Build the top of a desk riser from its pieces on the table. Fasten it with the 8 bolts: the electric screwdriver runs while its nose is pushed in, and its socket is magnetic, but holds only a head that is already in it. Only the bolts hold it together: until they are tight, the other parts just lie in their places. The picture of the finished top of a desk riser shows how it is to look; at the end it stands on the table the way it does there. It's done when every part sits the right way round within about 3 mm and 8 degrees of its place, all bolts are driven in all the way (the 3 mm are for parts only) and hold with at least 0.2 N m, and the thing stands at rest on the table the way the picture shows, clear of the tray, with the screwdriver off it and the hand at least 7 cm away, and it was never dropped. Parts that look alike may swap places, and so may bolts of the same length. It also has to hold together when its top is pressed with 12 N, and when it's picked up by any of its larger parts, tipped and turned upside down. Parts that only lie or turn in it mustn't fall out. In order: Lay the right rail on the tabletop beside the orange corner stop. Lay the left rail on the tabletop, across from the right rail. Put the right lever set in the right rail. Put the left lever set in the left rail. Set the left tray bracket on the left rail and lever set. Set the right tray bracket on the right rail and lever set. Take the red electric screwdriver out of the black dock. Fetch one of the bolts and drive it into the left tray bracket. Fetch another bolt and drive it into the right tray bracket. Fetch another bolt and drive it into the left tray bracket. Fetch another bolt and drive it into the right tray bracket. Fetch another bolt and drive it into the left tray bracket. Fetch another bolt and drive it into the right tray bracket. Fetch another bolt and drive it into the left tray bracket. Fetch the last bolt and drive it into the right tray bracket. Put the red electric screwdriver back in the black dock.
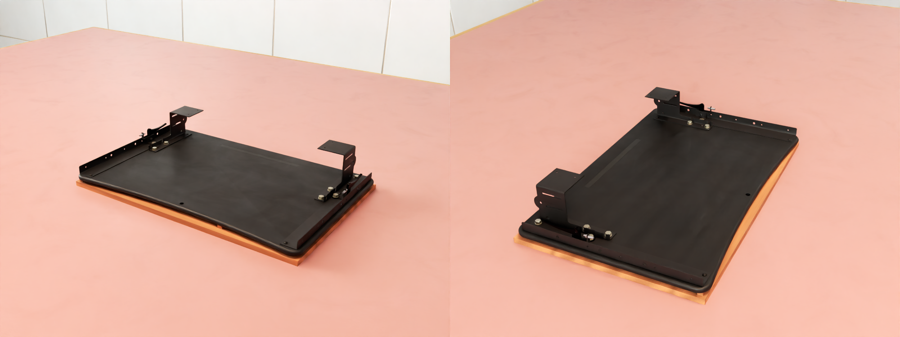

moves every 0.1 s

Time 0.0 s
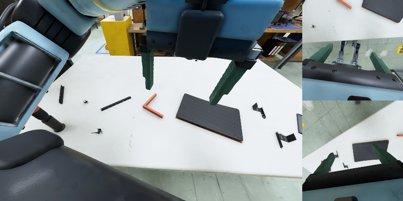C548 R590539272500600500406500533110e617484200 L515533286500600500594500466110e452512314 E520548

hold
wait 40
R500497500 L500497500
R500491500e497489498 L500491499
R500484499e495480497 L500484499
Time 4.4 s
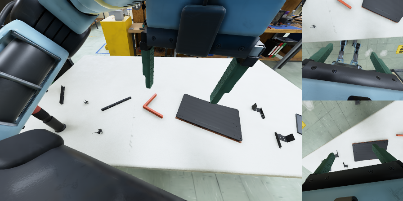C548 R590538272500600500406500533110e617485200 L515532286500600500594500466110e452513314 E520548

R499477499501500500500e495474496 L499478499501500500500
R499473499e495470497 L499474500
R500469500e495465497 L500469500e500474496
R500467500500500499500e496462498 L500467500e500471496
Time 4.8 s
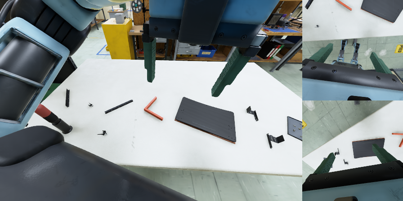C548 R591536274500600501406500533110e614481200 L515530288500600501594500466110e453510314 E520548

R500467499e498459498 L500467500e498467495
R500469499e500457499 L500468499501500499500e497467495
R500473500e502458500 L500472499e497471496
R500479501e505462501 L500479501500500500500e497476497
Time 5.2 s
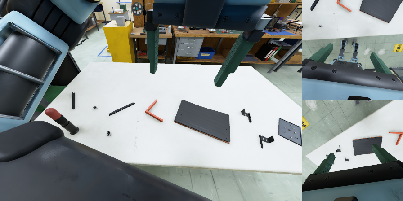C548 R592533279501600501406501533110e612480204 L517527292501600502594500466110e453509316 E520548

R501486501e507468503 L501486502
R501494502499500501500e508477504 L501494502499500500500
R501501501e508487505 L501501502498500501500e501502502
hold
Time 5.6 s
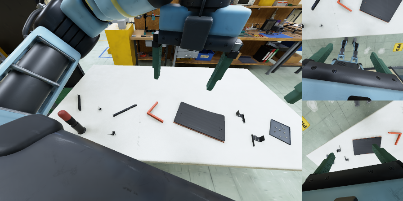C548 R595543285500600500406500533110e615483210 L519536299500600500594500466110e454516321 E520548

L501502500500500500500
L499500499
R499496500
R499498500
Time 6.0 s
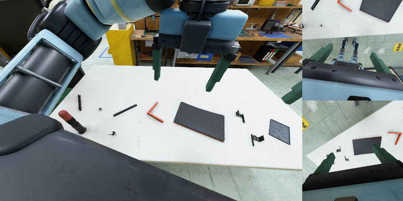C548 R595543285500600500406500533110e615483211 L519537299500600500594500466110e454517321 E520548

hold
hold
hold
hold
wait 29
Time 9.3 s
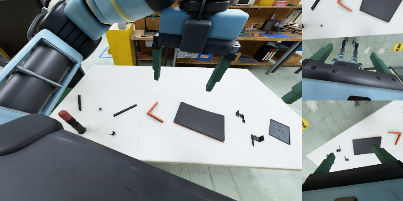C548 R595543285500600500406500533110e615483210 L519536299500600500594500466110e454517321 E520548

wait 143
E497501
E480508
E453520
E431529
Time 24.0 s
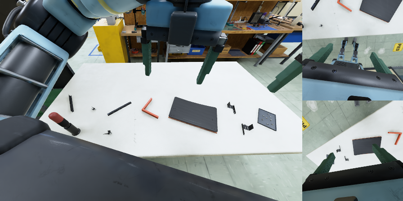C550 R588542296500600500403500522110e617482224 L511535301500600500597500477110e444516315 E513551

E428530
E447522
hold
hold
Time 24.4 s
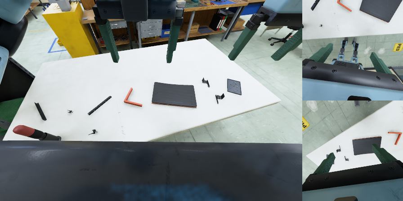C556 R572540314500600500400500500110e615480251 L496534303500600500600500499110e427514302 E500556

hold
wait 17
R501500501
R501501502501499499500
R502501504503499499500
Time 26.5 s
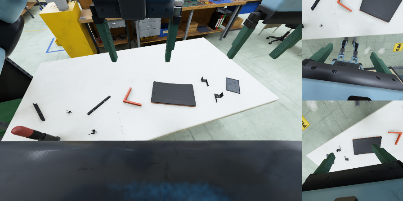C556 R571540315500600500400500500110e615480252 L495534303500600500600500500110e427514302 E500556

R503501507504498498500
R505501509505497497500
R505502511507497497500
R506502513508496497500
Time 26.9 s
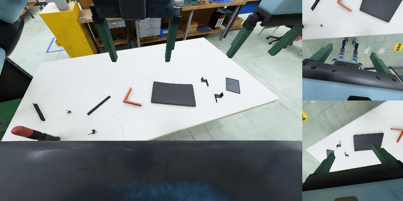C556 R573541319504600507400504496110e615480252 L495534303500600500600500500110e427514302 E500556

R507501515509495496500
R507500517510495495500
R507499519511494494500
R507498521512492493500
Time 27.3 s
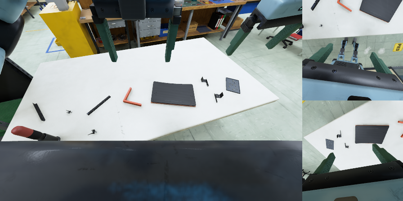C556 R576541327510597524401513489110e616480251 L495534303500600500600500500110e427514302 E500556

R507496523513490493500
R506494523514489492500
R505492524515488491500
R503490524516487491500
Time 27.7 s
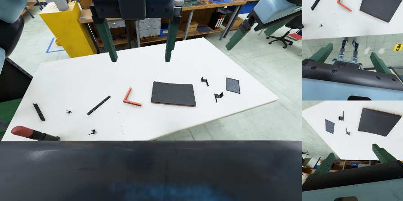C556 R579538337516588546407529477110e616480251 L495534303500600500600500500110e427514302 E500556

R501489524516486490500e500498496
R499487523516484489500
R495485522516482488500
R493483521516481487500e500499496
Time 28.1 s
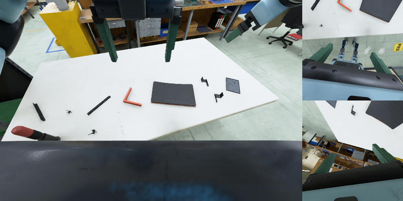C556 R578533348515571569421550465110e616480249 L495534303500600500600500500110e427514302 E500556

R492481519516480487500
R492478516516480486500e503500492
R495477513516479485500e505499489
R499474509517479484500e508502486
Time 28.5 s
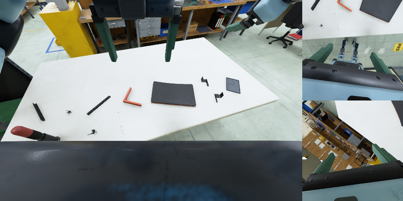C556 R575523355503550587447575459110e617480246 L495534303500600500600500500110e427514302 E500556

R504473506517480483500e512505482
R509474501517480481500e515508480
R513474496517480479500e518511476
R516478491517480477500e520515474
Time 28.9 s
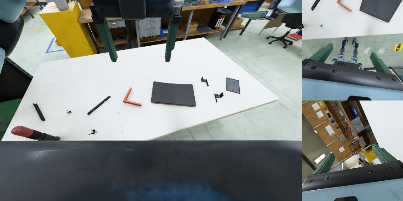C556 R578511355486527595484594470110e624483237 L495534303500600500600500500110e427514302 E500556

R518484486517480475500
R519488481518480474500
R518496478517481473500
R514504476517481473500
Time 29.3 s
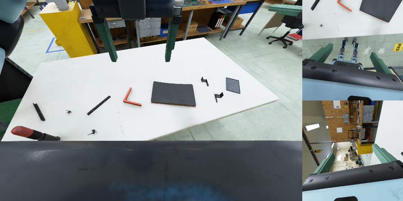C556 R586506347464513593529596498110e633494225 L495534303500600500600500500110e427514302 E500556

R508511476517481473500
R502519476516480473500
R496526476516479472500e516538492
R490532477516478472500
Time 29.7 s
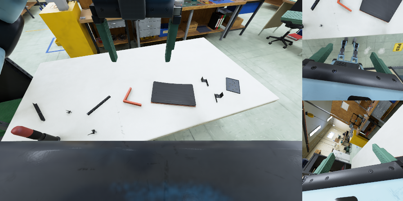C556 R587514336442510581561572535110e642510218 L495534303500600500600500500110e427514302 E500556

R486537477516477473500e513538502
R483540478516476473500e511538506
R479543479516475473500e508536511
R478546480516475474500e505533515
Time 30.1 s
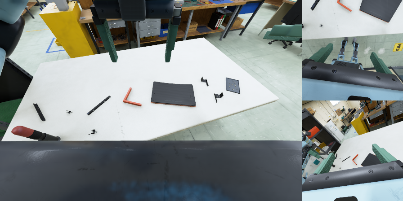C556 R580532326422521559563531571110e646526221 L495534303500600500600500500110e427514302 E500556

R478545480516473474500
R479545480516472474500
R481545482516472475500
R484543484515472475500e499522525
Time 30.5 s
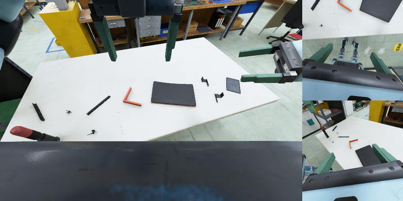C556 R571552317415542533531489594110e647537229 L495533302500600500600500500110e427513302 E500556

R487541486514473476500e497516526 Le500500500
R491538489514473476500
R494540489513471475500e495511530
R498530493512473477500
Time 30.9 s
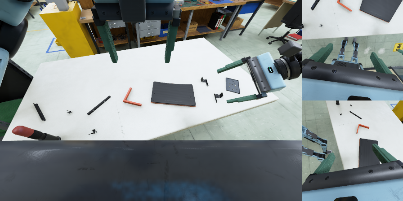C556 R567569313424564513489468594110e646545241 L495535303500600500600500500110e427515303 E500556

R501529494512473477500e493501527
R504524498510475479500
R507521500508477480500e492498523
R509517502508479481500
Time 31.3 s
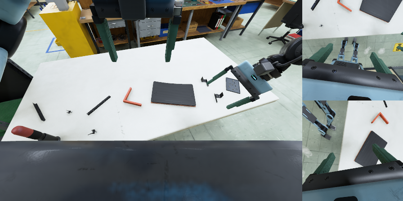C556 R568581311450587498439466572110e642545252 L495534303500600500600500500110e427515302 E500556

R510512504507481482500e493494519
R511510504506483482500
R511506505505485484500e493493516
R510504505504487486500
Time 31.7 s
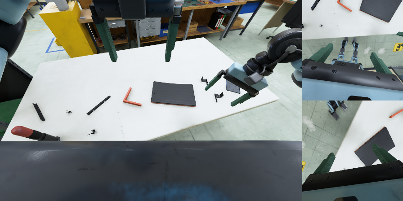C556 R573585313475597497415480549110e639542260 L495533303500600500600500500110e427514302 E500556

R510502505504488487500
R509501505503490488500e495494510
R508500505502492490500
R506499504502493492500
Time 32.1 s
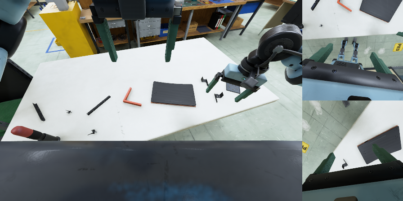C556 R577586315494600499406494534110e637540264 L495534303500600500600500500110e427514302 E500556

R504499503501495494500
R503500502501497496500
R502500501
hold
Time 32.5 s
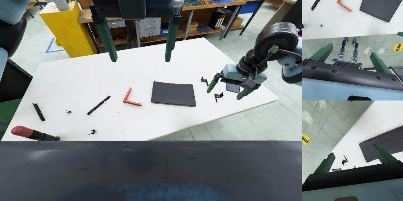C556 R579586316500600501404500529110e636539266 L495534303500600500600500500110e427514302 E500556

hold
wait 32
L497503502e494498499
Re500496500 L493508503500501500496e488498498
L486516506500503500500e480500496
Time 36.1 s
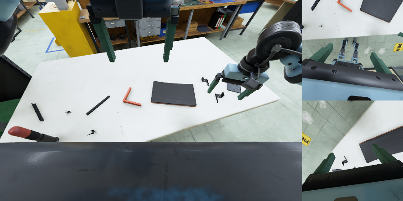C556 R579585315500600500404500529110e636538265 L494534303500600500600500499107e425513301 E500556

L480521509501505500495e471498493
L474534514499506500500e464502491
L471536516499506500497e462501488
L469534516501507499500e464506488
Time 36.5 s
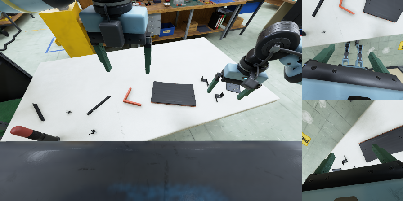C556 R579585317500600501404500529110e636538265 L483548309500600500600500491099e410514297 E500556

L467538516500507500496
L467537517500507500500
L469537517500507500496
L469538517500507500500
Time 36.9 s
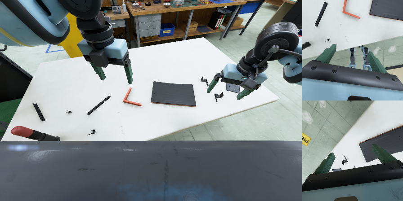C556 R579586316500600501404500529110e636538265 L469565316501600500598499480091e397525294 E500556

L470537517500507500497e476521488
L469537517500507500500
L469536518501506500496
L469538517500506500500
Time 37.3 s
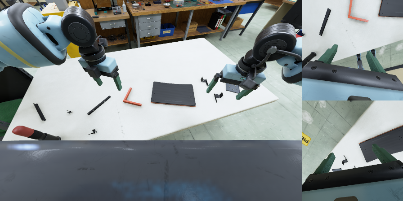C556 R579586317500600501404500529110e636538266 L456582325501600500595499470084e387535289 E500556

L469536516500507500497
L468537515501507500500
L467537515501507500496e486513488
L468538515500507500500
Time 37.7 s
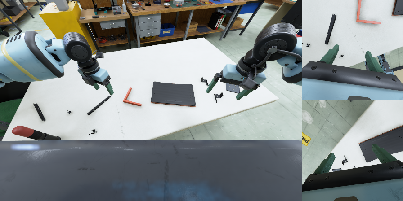C556 R579586317500600501404500529110e636538266 L443597331502600500592498461077e380542284 E500556

L469539515500506500496
L468538516501506500500
L468538516501507500497
L468538517500507500500
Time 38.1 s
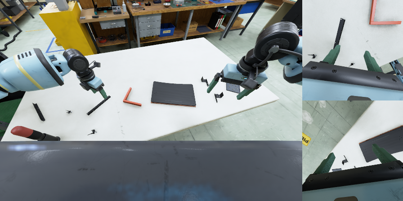C556 R579585316500600501404500529110e636538265 L427615338502600500587498450070e377549280 E500556

L470538517500507500497e502511500
L473534516501506500500
L476529514501505500500
L482522510501504500500
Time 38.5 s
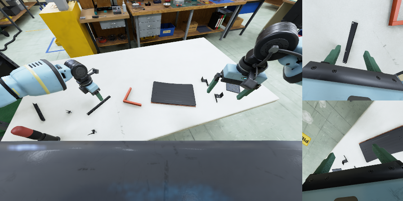C556 R579586316500600501404500529110e636538265 L415631345502600499582498442067e379554280 E500556

L488513507501503500500
L494505504
hold
hold
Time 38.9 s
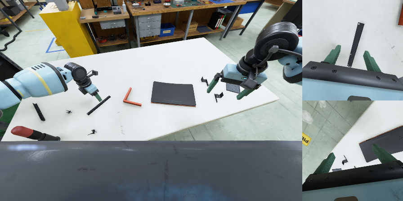C556 R579586316500600501404500529110e636538265 L412634347503600500580498440067e379556280 E500556

hold
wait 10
L500501500500500500494
L501504499
L503508499499500500482
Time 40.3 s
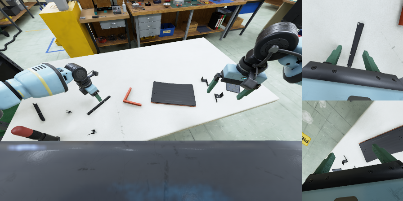C556 R579586316500600501404500529110e636538266 L412635347503600500580498440054e379556280 E500556

L504512498
L504515497500500501488
L503517497
L503516498500501500496
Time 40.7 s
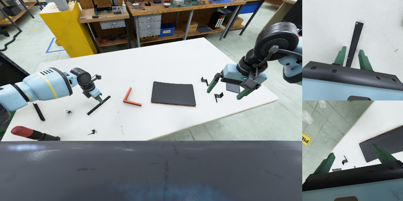C556 R579586316500600501404500529110e636538265 L414642346502600500580498440033e381559281 E500556

L502513499
L501511499500500500500
L501508499
L501506500
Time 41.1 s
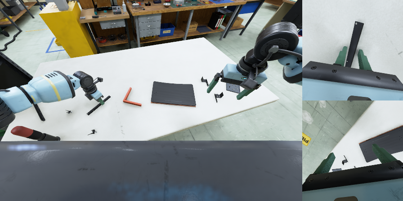C556 R579586316500600501404500529110e636538265 L414646346502600500580498440033e382562282 E500556

L500504501
L500503501
L501502500
hold
